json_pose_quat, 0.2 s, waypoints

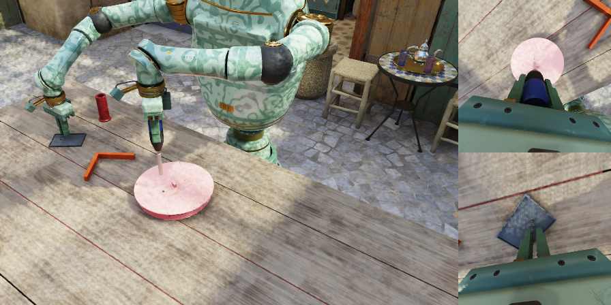R 476 -487 31, -1 0 -100, -1 -100 0, 9. L 516 25 243, 1 0 -100, -73 -69 -1, 37. Base. Camera 1137 678 836, -67 -45 -60, -57 82 1
{"right": {"position": [0.476, -0.487, 0.031], "rotation": [0.001, 1.000, -0.004, -0.003], "gripper": 0.009}, "left": {"position": [0.516, 0.025, 0.243], "rotation": [0.002, -0.918, 0.396, -0.003], "gripper": 0.037}, "base": [0.000, 0.000, 0.000]}

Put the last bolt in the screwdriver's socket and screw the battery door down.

{"right": {"position": [0.477, -0.488, 0.029], "rotation": [0.000, 1.000, -0.002, -0.001]}, "left": {"position": [0.516, 0.025, 0.244], "rotation": [0.002, -0.918, 0.397, -0.003], "gripper": 0.000}}
